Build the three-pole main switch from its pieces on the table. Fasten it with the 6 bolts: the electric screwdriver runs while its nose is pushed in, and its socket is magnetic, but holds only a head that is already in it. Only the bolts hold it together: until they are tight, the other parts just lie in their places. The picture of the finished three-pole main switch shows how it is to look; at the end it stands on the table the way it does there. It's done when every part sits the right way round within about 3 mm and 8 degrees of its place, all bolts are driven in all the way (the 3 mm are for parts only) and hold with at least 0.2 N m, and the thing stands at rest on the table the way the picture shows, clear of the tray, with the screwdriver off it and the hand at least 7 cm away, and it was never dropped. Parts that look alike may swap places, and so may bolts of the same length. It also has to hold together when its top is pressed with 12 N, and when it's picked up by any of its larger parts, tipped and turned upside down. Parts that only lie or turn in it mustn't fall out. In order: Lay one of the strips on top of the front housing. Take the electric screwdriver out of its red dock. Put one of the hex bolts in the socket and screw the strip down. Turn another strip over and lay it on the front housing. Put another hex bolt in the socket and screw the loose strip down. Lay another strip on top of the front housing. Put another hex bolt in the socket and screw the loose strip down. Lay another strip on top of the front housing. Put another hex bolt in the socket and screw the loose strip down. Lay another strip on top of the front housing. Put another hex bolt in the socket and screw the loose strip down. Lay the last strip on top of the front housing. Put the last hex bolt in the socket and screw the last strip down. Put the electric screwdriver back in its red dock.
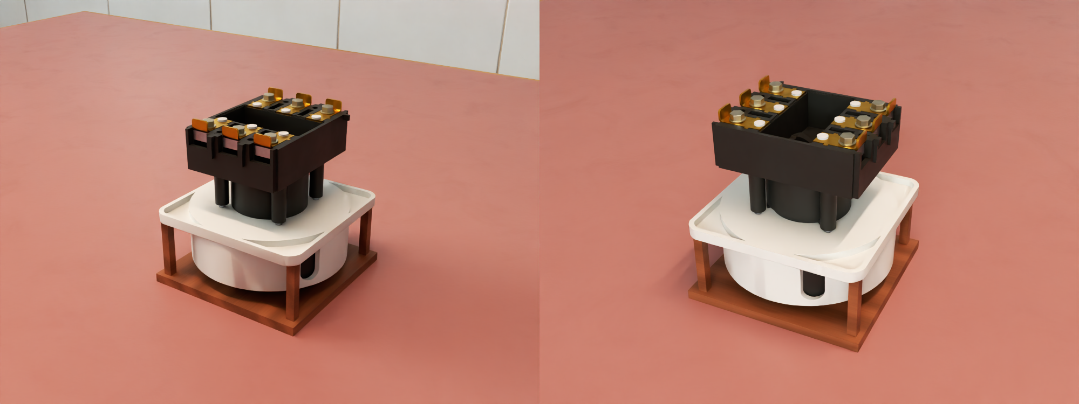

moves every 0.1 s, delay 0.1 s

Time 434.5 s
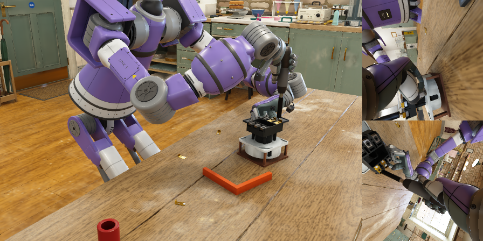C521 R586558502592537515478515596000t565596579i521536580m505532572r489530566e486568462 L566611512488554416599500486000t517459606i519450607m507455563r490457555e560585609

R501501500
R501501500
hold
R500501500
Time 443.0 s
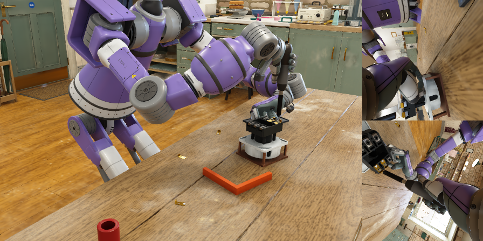C521 R586558502592537515478515596000t565596579i521536580m505532572r489530566e486568462 L566611512489554416599500486000t516457604i520452605m507455564r490458557e560585609

Lm499500501
Lt502494497r500500501
R500500499 Li501506497
Lt502493496
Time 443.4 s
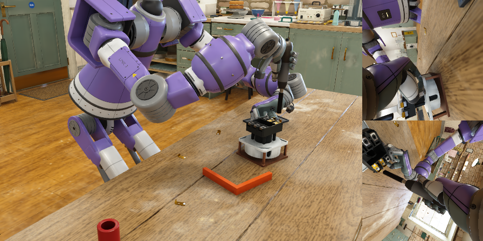C521 R586556502592537515478515596000t565596579i521536580m505532572r489530566e486567462 L566611512489554416599500486000t516457604i520452605m506455564r490458556e560585609

Lm500500499r500499499
Lt503494497
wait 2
Lt502494497m500500501r500501501
hold
Li500505498
hold
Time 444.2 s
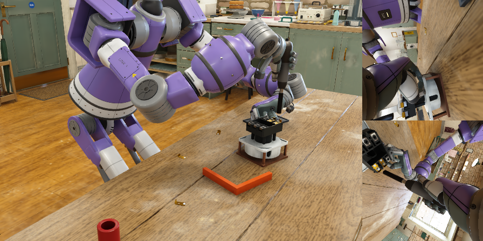C521 R586556502592537515478515596000t565596579i521536580m505532572r489530566e486567462 L566611512488554416599501486000t516457605i520452605m506455564r490457557e560585609

Lt502495498i499504498
Lt502497499i498500500m500500501r500500501
Lt502498500i498498502m500500503r500501502
Lt503497499i499499501m500501503r500501503
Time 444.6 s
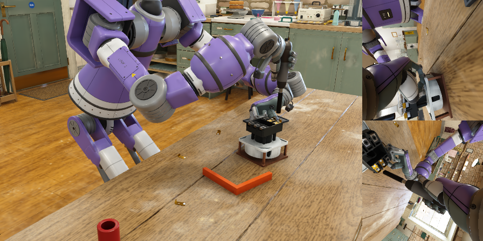C521 R586556502592537515478515596000t565596579i521536580m505532572r489530566e486567462 L566610513489554417599501487000t515457605i521453605m506455564r490458557e560585609

Lt503495498i500503499r500500501
Li500504498m500500499
hold
Lt504496498i501503499
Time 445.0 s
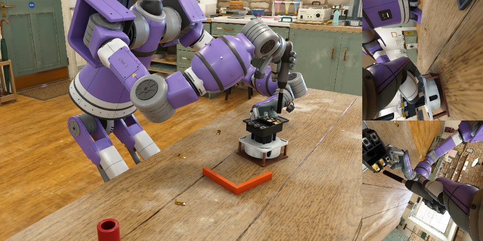C521 R586557502592537515478515596000t565596579i521536580m505532572r489530566e486567462 L566611513488554417599500486000t515457605i520452606m506456566r490458559e560585609

hold
Li500503499
Lt503496499i500502500
Lt503497499i500501500m500500501
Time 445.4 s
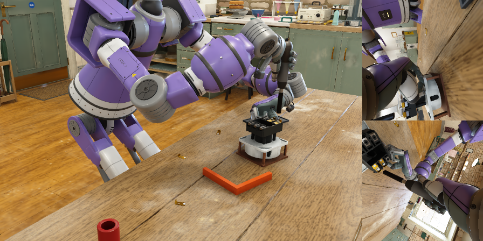C521 R586556502592537515478515596000t565596579i521536580m505532572r489530566e486567462 L566611513488554417599500486000t515457605i520453606m506456565r490458559e560585609

Li500501500
Lt502498499i499500500m500500502r500501501
Lt503498499m500500502r500501502
Lt503497499i500501500
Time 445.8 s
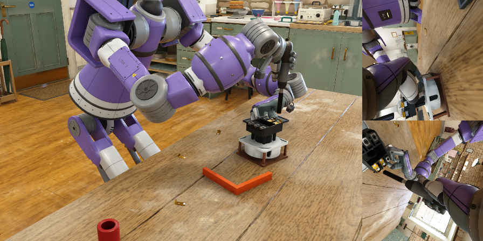C521 R586557502592537515478515596000t565596579i521536580m505532572r489530566e486567462 L566611513488554417599501486000t515457605i520452606m506456567r490459559e560585609

L499506499t503496498i500502499
Lm500500499r500500499
L499507499t503497499
hold
L499506499
hold
hold
hold
L499507499
hold
L499506499
hold
hold
L499507499
hold
L499506499
hold
L499507499
hold
L499506499
hold
hold
L499507499
hold
L499506499
hold
L499507499
hold
hold
L499506499
hold
L499507499
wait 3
L499506499
hold
L499507499
hold
R497497495 L499505499
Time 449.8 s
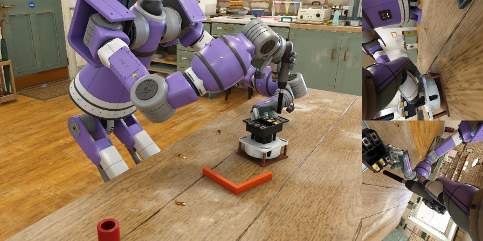C521 R586556502592537515478515596000t565596579i521536580m505532572r489530566e486567462 L566611512488554417599500486000t515457605i520452606m506456567r490459560e560585609

R492492489500501501500 L499503499
R484490478500502501500 L499501499i500501499
R475492467500504500500 L499499499m500500501
R470496460500505500500 L499498499i500501500r500500501
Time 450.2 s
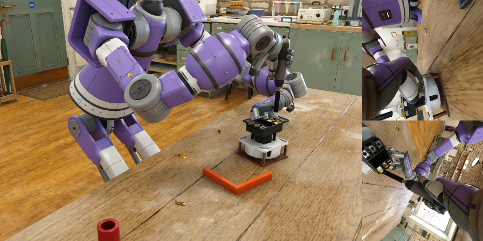C521 R581554495592537513480515597000t565596579i521536580m505532572r489530566e483566459 L566611512488554417599500486000t515457605i520452606m506456567r490459560e560585609

R468498457500505500500 L499496499t503498499m500500501
R468498458500505501500e462498485 L499492504t503499500i500499500m500500501r500500501
R467499457500506501500 L499487511t503500500i500499500m500500503r500500502
R467499458500505501500 L498478519501500500500t503499500m500500503r500500503
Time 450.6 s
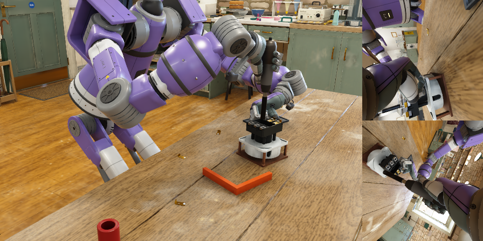C521 R568553477593537505488515598000t565596579i521536580m505532572r489530566e468566453 L566608513489554417599500486000t515457605i520452606m506456568r490459561e560585610

R468499459500505500500 L497467523503501499500t503498499i500501499r500500502
R469499459500505500500 L498462521508501499500m500499500r500500499e513478514
R468500458500506501500 L499460515514502498500m500500499r500500499
R468500458500506501500e467493496 L499462509518503498500t503499499i500499500m500501500
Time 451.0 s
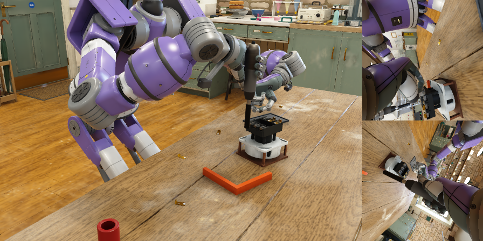C521 R554552459593536498496515599000t565596579i521536580m505532572r489530566e453566449 L565595522489561422599500486000t515456605i520452606m506456570r490459562e563579618

R468500458500505500500 L500464504519503497500t503504500i499495501m500500502r500501502
R467500457500505500500 L500465502519503497500t503508501i499490501m500501503r500501504
R468501459500506501500 L499467501518503497500t503509502i498489502m500500502
R468501460500506501500e476491500 L497468499518503497500m500500502
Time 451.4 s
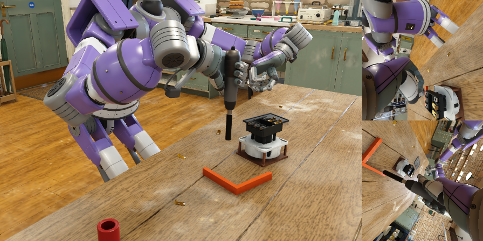C521 R540552440593536491504515599000t565596579i521536580m505532572r489530566e440563448 L564580525489580441598500482000t515456604i520451604m506457572r490460565e571567610

R467501458500506501500 L496467497518503496500m500499502e513463471
R469501459500506501500m500501497 L494468495518504496500e512456473
R470501460500506500500 L493468494518504496500e509452471
R475500467500505500500 L489470491518505496500e504454468
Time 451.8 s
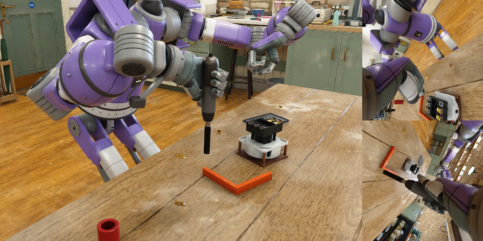C521 R527553422592536483512515598000t565596579i521536580m505532572r489530566e432560448 L562567525491593466597501476000t515456603i520450604m507456574r490460566e576552598

R483500477500503501500 L483474488517506495500e499457466
R490500486500502501500e497495499 L474483484516507495500e494460464
L464496480513507496500e490472463
L459509479509507497500
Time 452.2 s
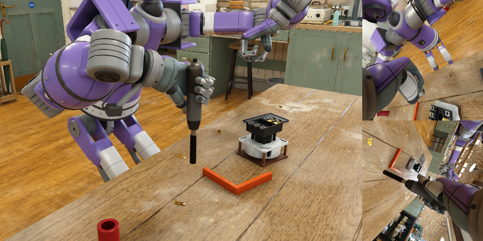C521 R520553413591536479516515598000t565596579i521536580m505532572r489530566e429558447 L554558520496599490595501468000t515456603i520450604m507456574r490460566e577534583

L460521481506507498500
L462529482504506499500e490511473
L463531484502505499500
L464532485500504499500
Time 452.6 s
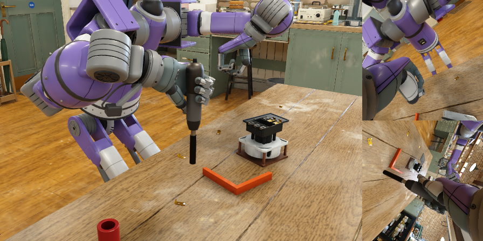C521 R521554413591536479516515598000t565596579i521536580m505532572r489530566e429557447 L537568512498600499591502459000t515456603i520450604m507456574r490460566e572533569

L465535486500504500500
L467537487500504500500
L468537487500503500500e486518481
L469538488499503500500
